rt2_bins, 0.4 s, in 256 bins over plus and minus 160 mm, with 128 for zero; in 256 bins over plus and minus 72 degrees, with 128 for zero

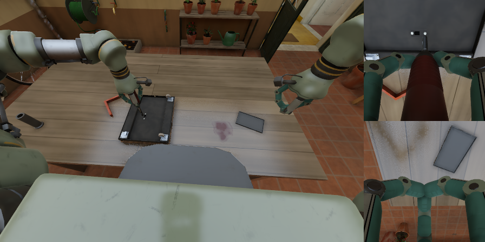R 390 -339 1018, 0 0 -100, 86 -51 0, 0, tips 0 -7 132, 6 3 131, -6 4 131. L 458 245 934, 1 -1 -100, -86 -51 0, 25, tips 0 22 145, 14 -12 144, -19 -7 144. Base. Camera 94 4 1366, 53 4 -85, 7 -100 0

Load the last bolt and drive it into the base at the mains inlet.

0 128 128 128 128 128 128 255 128 128 128 128 128 128 128 128 128 128 128 128 128 128 128 238 128 128 128 128 129 127 128 127 128 128 128 128
